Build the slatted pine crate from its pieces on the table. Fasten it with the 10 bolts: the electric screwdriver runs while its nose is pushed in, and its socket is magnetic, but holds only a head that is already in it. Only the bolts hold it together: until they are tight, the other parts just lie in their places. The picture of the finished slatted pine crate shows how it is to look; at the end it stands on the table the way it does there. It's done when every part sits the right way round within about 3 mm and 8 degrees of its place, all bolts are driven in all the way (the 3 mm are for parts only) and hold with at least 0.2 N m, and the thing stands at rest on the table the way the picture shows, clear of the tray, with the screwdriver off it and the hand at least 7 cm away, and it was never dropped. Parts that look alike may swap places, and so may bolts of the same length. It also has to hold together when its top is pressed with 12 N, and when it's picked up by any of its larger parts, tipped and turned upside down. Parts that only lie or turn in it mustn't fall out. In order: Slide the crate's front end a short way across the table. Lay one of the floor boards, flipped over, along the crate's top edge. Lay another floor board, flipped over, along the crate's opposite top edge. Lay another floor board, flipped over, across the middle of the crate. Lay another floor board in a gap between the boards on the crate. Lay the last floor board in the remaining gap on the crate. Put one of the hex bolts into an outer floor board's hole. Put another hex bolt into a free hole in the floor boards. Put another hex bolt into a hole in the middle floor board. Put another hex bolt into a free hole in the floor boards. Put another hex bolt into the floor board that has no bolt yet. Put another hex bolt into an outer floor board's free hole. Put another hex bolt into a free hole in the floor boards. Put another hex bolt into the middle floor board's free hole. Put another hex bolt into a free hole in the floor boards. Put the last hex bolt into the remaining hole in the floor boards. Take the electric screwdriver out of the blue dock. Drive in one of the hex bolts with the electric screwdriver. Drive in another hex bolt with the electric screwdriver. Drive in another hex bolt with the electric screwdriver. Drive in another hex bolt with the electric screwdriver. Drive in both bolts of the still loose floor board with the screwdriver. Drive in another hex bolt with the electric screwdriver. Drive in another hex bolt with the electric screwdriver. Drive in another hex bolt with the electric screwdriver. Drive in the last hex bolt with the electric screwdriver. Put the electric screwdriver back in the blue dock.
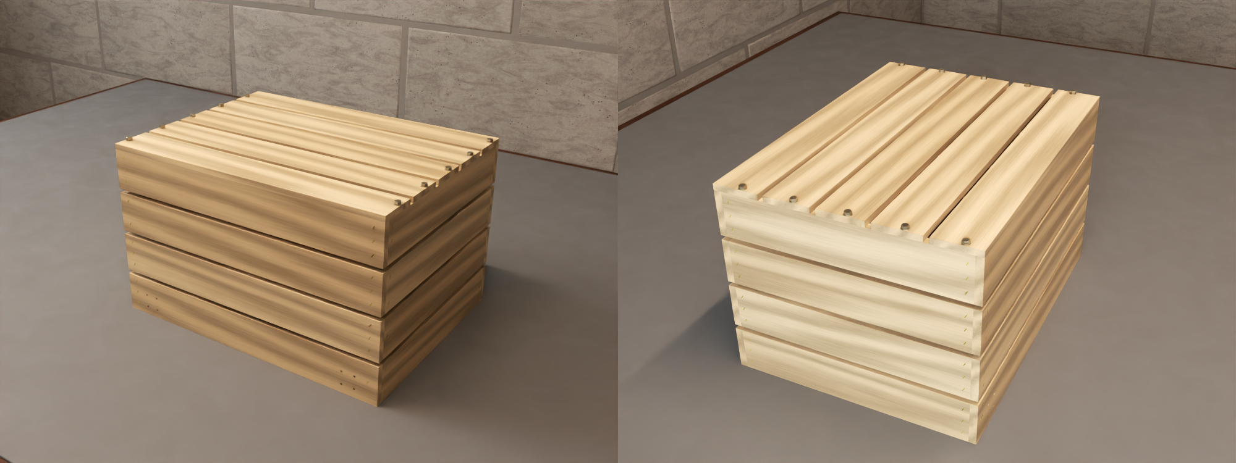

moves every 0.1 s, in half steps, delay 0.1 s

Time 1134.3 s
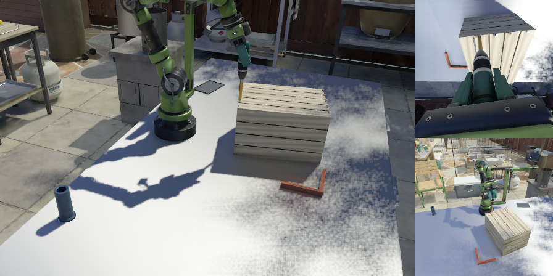C531 R536601550541591497506500600039e441559578

hold
hold
hold
hold
R502512500
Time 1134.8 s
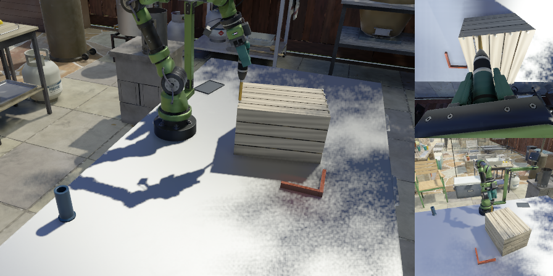C531 R536602550541591497506500600039e441559578

hold
hold
R500510500
hold
hold
